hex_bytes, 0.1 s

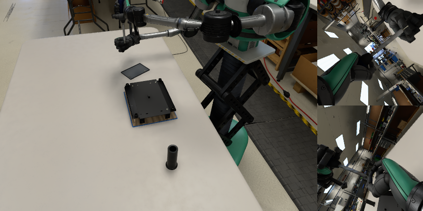R -167 581 1082, 35 -32 -88, -93 1 -37, 0, tips 19 40 105, 20 52 107, 7 45 63, -10 43 56, -22 42 51. L -226 431 1105, -95 6 31, -31 -13 -94, 0, tips 35 -64 102, 20 -38 67, 5 -37 67, -10 -33 63, -22 -32 60. Base. Camera 819, 0 68 73, 100 -1 0

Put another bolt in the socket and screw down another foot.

806801805834801814FFF800800800800800800800800800800800800800800800800800800800800800FFF800800800800800800800800800800800800800800800800800800
